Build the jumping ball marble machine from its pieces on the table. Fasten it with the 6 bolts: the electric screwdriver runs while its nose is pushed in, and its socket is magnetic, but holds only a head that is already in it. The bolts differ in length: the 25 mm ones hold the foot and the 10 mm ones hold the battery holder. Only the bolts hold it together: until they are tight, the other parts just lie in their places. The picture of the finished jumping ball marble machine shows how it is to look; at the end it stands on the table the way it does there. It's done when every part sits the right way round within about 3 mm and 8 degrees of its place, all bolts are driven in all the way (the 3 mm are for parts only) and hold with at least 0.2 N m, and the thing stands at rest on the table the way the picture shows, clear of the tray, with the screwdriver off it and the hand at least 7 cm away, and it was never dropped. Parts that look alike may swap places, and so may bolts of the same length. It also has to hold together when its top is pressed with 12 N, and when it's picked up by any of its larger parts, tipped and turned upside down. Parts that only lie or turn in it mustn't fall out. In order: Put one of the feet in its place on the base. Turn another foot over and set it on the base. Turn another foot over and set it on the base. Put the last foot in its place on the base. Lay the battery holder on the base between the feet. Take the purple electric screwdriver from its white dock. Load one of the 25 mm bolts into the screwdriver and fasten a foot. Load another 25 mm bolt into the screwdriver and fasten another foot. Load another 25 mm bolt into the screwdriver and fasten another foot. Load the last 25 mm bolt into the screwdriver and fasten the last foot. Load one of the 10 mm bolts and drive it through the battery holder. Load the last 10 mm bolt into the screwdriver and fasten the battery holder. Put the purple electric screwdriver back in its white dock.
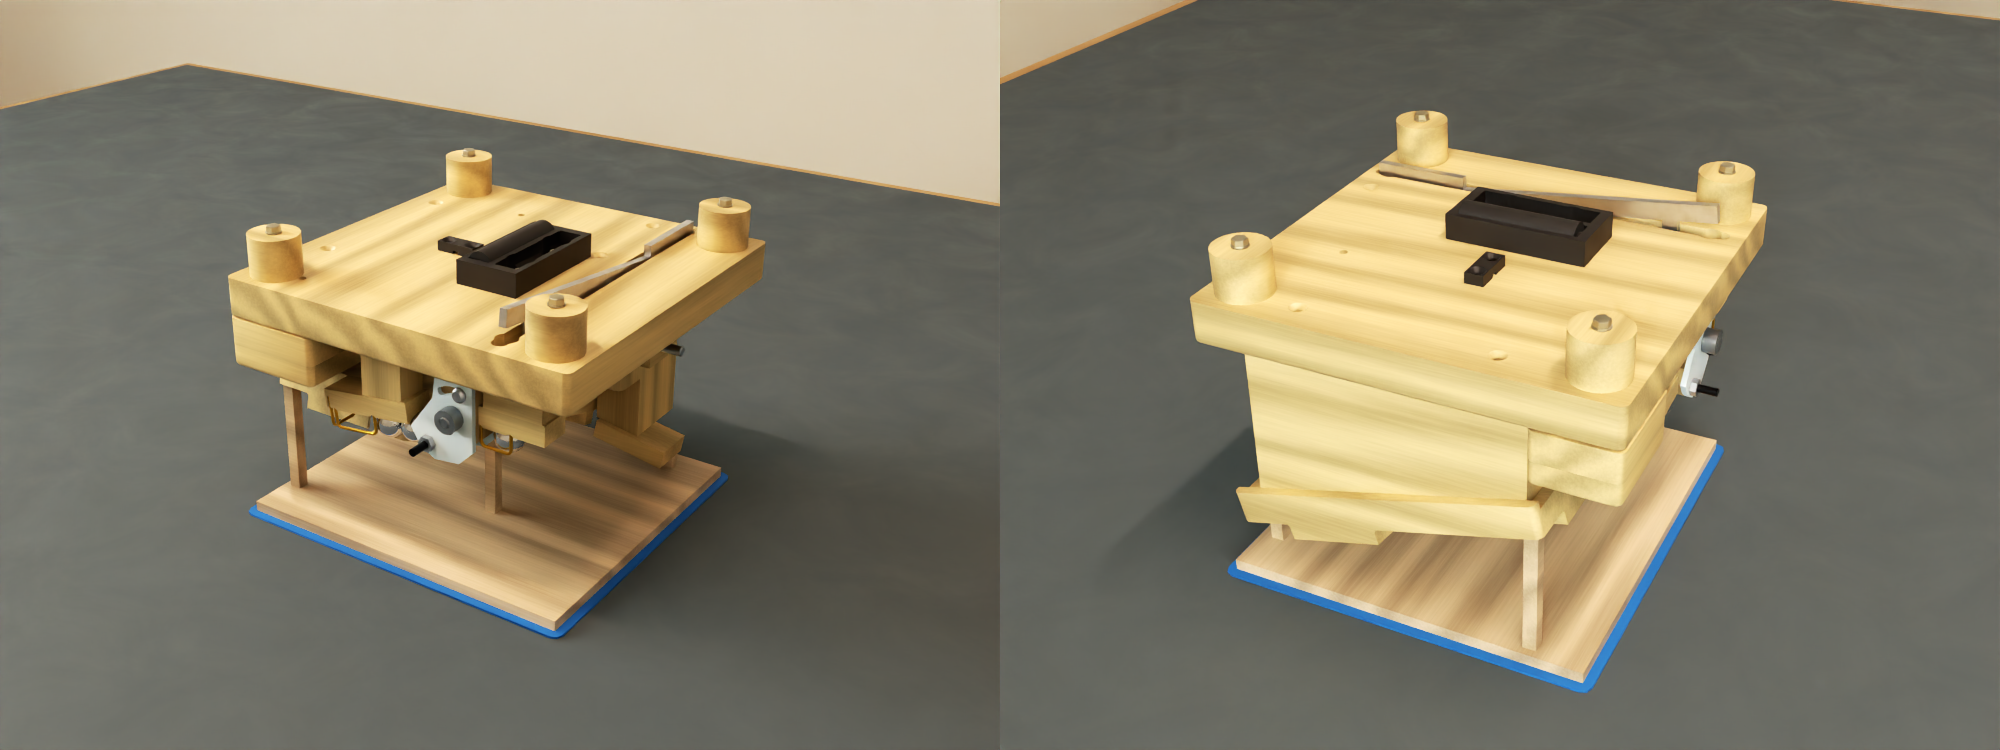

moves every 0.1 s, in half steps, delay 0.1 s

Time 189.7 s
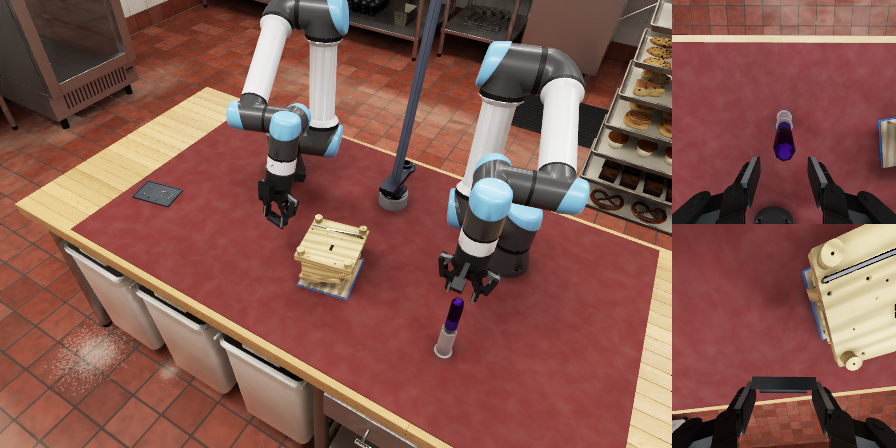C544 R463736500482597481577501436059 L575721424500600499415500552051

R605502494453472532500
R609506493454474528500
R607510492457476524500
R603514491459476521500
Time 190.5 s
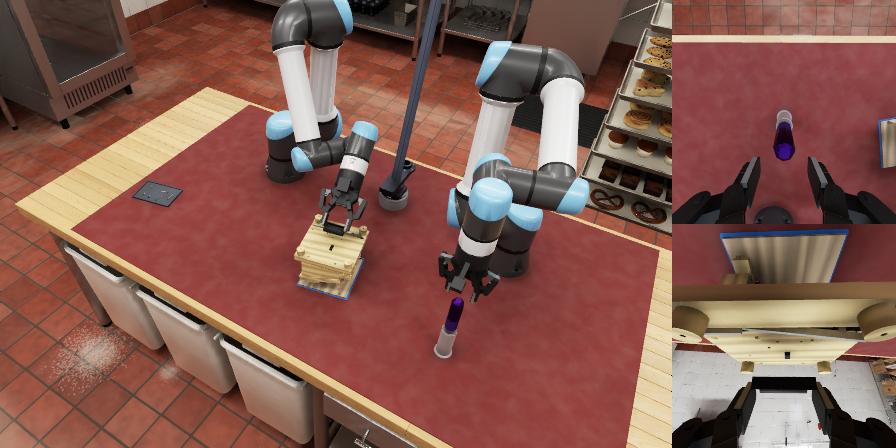C544 R504741497470560426593501464059 L575721424500600499415500552051

R503534496498496502500
R498516498
hold
hold
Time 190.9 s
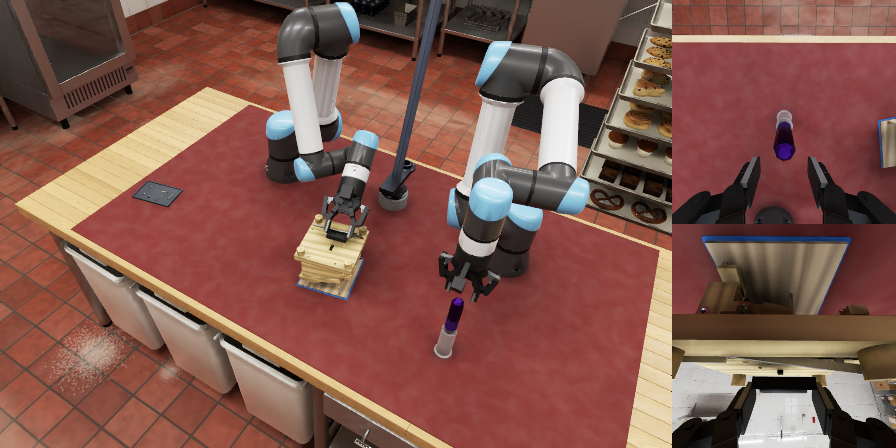C544 R505747497471558424594501466059 L575721424500600499415500552051

hold
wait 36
R498506500
R496512501498502498500
R496512501
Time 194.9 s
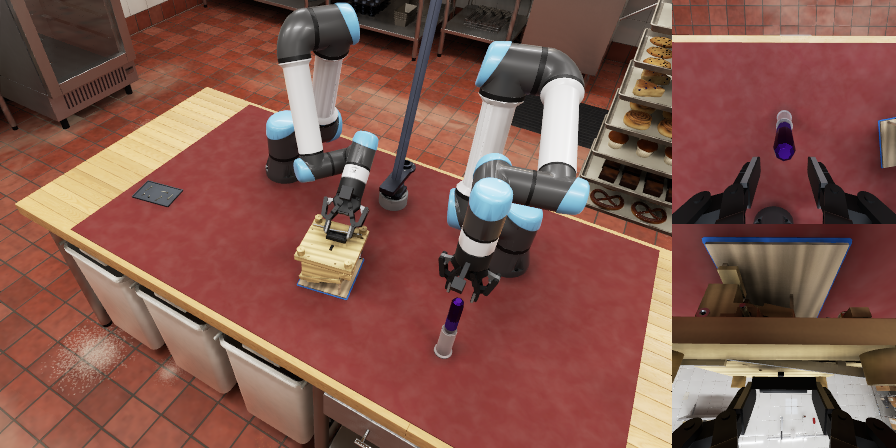C544 R504748497471558424594501465059 L575721424500600499415500552051

hold
R500502500
hold
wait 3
R500504500
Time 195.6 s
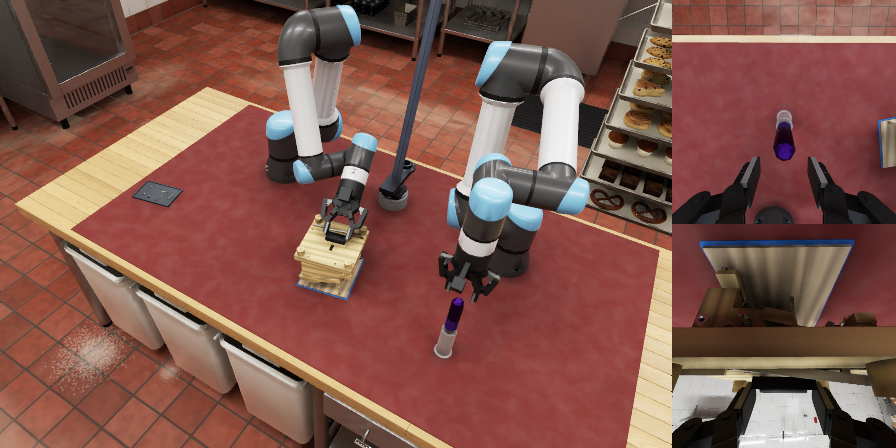C544 R504749497471558424594500465059 L575721424500600499415500552051

R500510500
R500514500
R500516500
R500520498
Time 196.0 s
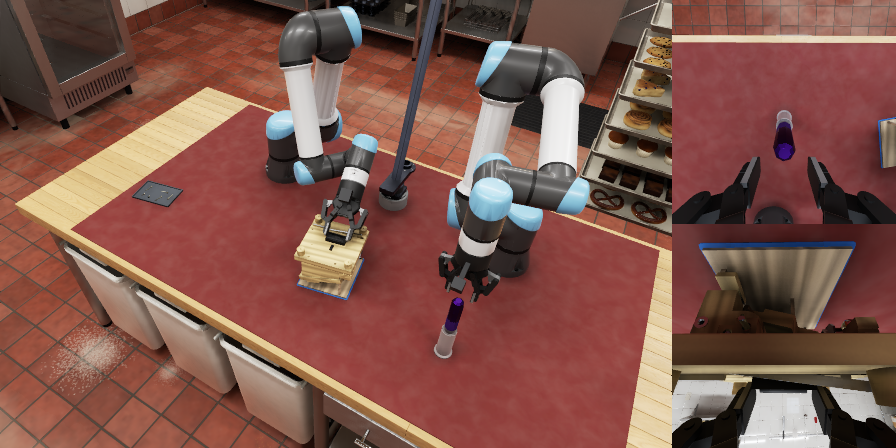C544 R504750497471557423594501465059 L575721424500600499415500552051

hold
R500518498
R500516498
R500514498
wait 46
R500510498504498499514
